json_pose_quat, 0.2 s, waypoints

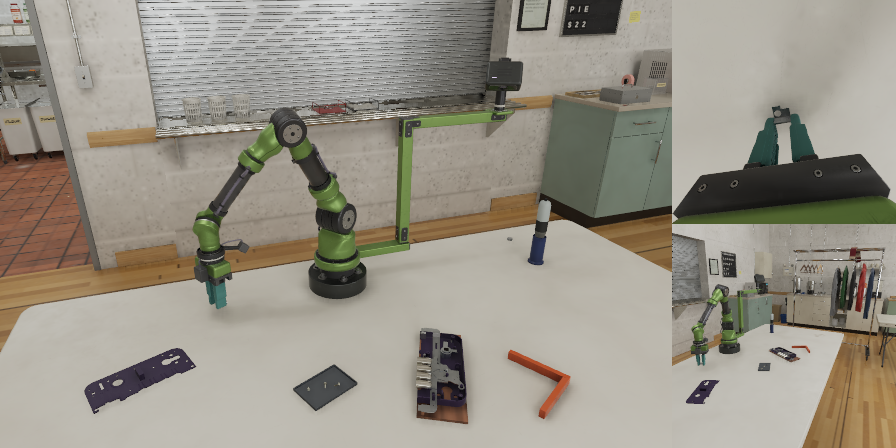R 46 -345 42, 1 -1 -100, 88 48 0, 21. Camera 1160 -344 725, -88 26 -40, 29 96 -2
{"arm": {"position": [0.046, -0.345, 0.042], "rotation": [0.004, 0.509, 0.861, -0.001], "gripper": 0.021}}

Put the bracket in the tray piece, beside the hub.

{"arm": {"position": [0.065, -0.349, 0.053], "rotation": [0.004, 0.553, 0.833, -0.001], "gripper": 0.000}}
